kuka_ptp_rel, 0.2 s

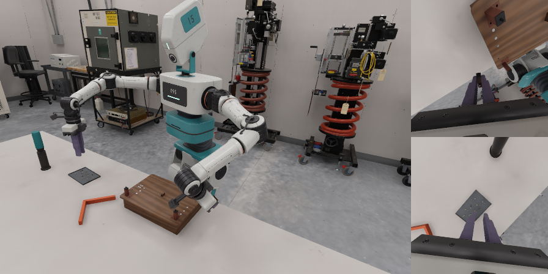R joints 96 37 -108 73 -81 78 80, 561 -258 127, 0 0 -100, -71 -71 0, 23. L joints 84 68 -105 78 -72 107 1, 301 450 102, -63 -16 -76, -6 -96 26, 12. Torso joints 361. Base. Camera 818 918 687, -65 -65 -40, -72 69 4

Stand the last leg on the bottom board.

L: PTP_REL {A1 1.90, A2 -0.92, A3 2.89, A4 4.14, A5 2.75, A6 3.29, A7 -7.37}
L: GRIP(0.1)
